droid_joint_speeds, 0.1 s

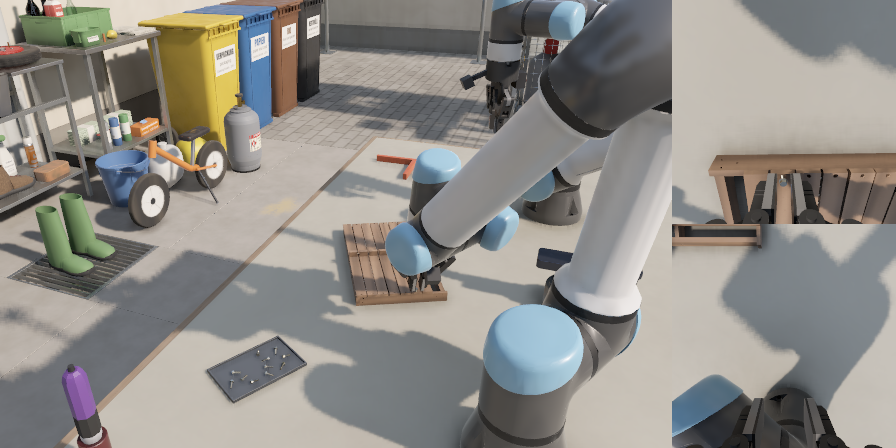R joints -18 -56 131 75 90 -45, 220 -331 1023, -1 0 -100, 45 -89 0, 30. L joints 28 -6 148 155 82 -35, 287 111 824, 12 -22 -97, 90 44 1, 10. Camera 73 1046 1454, 34 -82 -47, -93 -38 -2

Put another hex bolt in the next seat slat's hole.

[0.00, 0.00, 0.00, 0.00, 0.00, 0.00, 0.65, -0.26, -0.25, -0.34, -0.98, 0.15, -0.43, 0.88]
